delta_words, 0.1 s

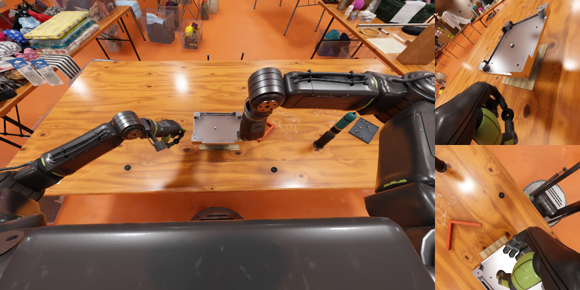R 106 387 332, -14 62 77, 23 78 -58, 32, tips 14 24 124, 21 70 126, 4 71 125, -13 71 122, -27 73 109. L -174 516 332, -2 100 0, -65 -1 -76, 10, tips 17 -30 106, 18 -65 107, 7 -45 63, -10 -43 56, -22 -41 51. Base. Head -1 58. Camera 603, 0 85 52, 100 0 0

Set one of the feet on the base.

R tipaway 0t500500500r500500500l500500500 L right 7 up 35 away 26 cw 3 close 10t501495498i501506498m500500500r500500500l500500500 B500500500
